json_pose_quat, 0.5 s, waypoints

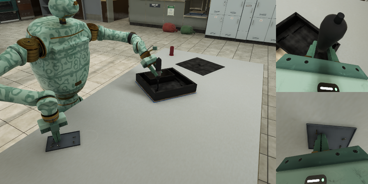R 434 -417 775, 0 0 -100, 43 90 0, 2. L 648 222 904, 73 -13 -66, -19 -98 -1, 35. Base. Camera 1088 -805 1407, -43 75 -50, 87 50 0
{"right": {"position": [0.434, -0.417, 0.775], "rotation": [0.001, 0.223, 0.975, 0.000], "gripper": 0.002}, "left": {"position": [0.648, 0.222, 0.904], "rotation": [0.033, 0.908, -0.090, 0.408], "gripper": 0.035}, "base": [0.000, 0.000, 0.000]}

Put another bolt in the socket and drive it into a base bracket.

{"right": {"position": [0.434, -0.417, 0.774], "rotation": [0.003, 0.223, 0.975, 0.001], "gripper": 0.000}, "left": {"position": [0.648, 0.222, 0.902], "rotation": [0.030, 0.908, -0.086, 0.409], "gripper": 0.026}, "base": [0.000, 0.000, -0.001]}
